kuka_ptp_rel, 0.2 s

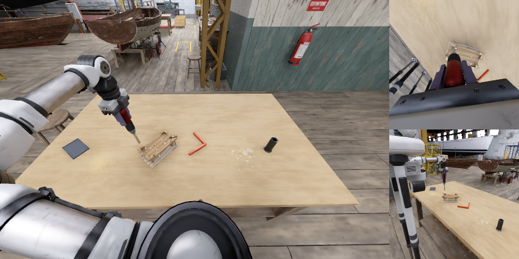R joints -85 110 86 93 68 91 -90, 675 300 301, 3 -3 -100, 99 -15 4, 36. Torso joints 647. Base. Head 0 46. Camera 251 0 679, 69 0 -72, 0 -100 0

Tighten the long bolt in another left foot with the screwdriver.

PTP_REL {A1 1.82, A2 -0.44, A3 1.73, A4 -0.14, A5 1.21, A6 0.06, A7 -1.01}
GRIP(0.0)
